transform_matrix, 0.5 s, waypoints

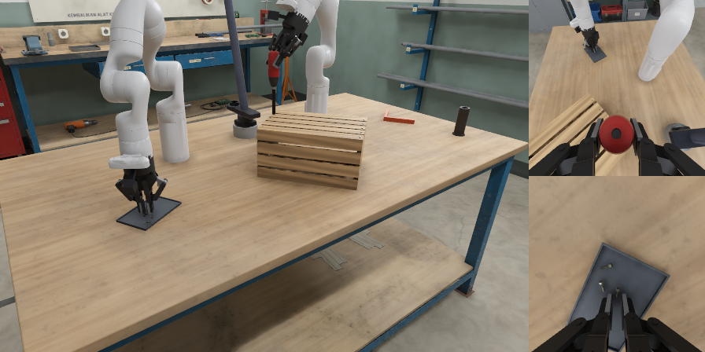R 367 -545 28, 0 1 -100, -57 -82 -1, 11. L 260 -49 339, -5 -58 -81, -100 9 0, 37. Camera 1245 -787 534, -73 52 -44, 58 82 0
right matrix: 0.825 -0.565 0.001 0.367 -0.565 -0.825 0.009 -0.545 -0.005 -0.008 -1.000 0.028; gripper: 0.011
left matrix: -0.079 -0.996 -0.051 0.260 -0.807 0.094 -0.584 -0.049 0.586 -0.005 -0.810 0.339; gripper: 0.037

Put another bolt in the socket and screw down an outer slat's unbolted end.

right matrix: 0.825 -0.565 0.001 0.367 -0.565 -0.825 0.010 -0.545 -0.005 -0.008 -1.000 0.028; gripper: 0.000
left matrix: -0.080 -0.995 -0.052 0.260 -0.804 0.095 -0.587 -0.049 0.589 -0.005 -0.808 0.333; gripper: 0.027
